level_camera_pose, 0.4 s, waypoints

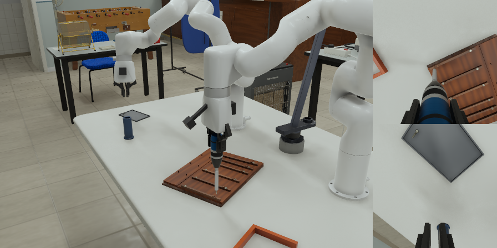R -314 528 1692, 0 96 -28, 100 0 0, 10. L 79 466 973, 0 100 0, -48 0 88, 37. Camera 688, -1 39 92, 100 3 0
R421632673500596472600500500010 L520617493500600500452500588037

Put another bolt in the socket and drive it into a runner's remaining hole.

R415638687489597479588500452010 L520616493500600500452500588027
